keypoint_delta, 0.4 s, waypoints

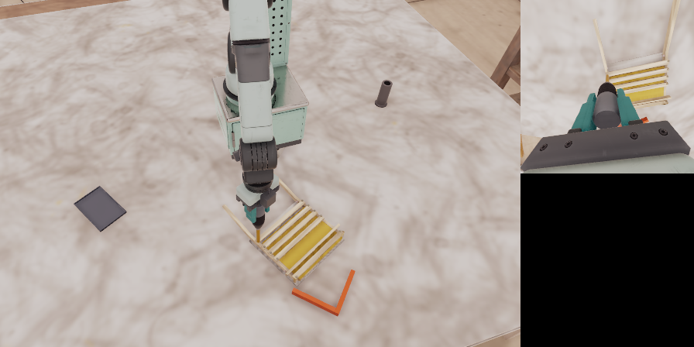R -6 818 528, -1 100 1, 74 0 67, 36. Camera 1010, 0 78 62, 100 0 0

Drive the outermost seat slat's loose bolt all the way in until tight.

R498502499527501522474501474
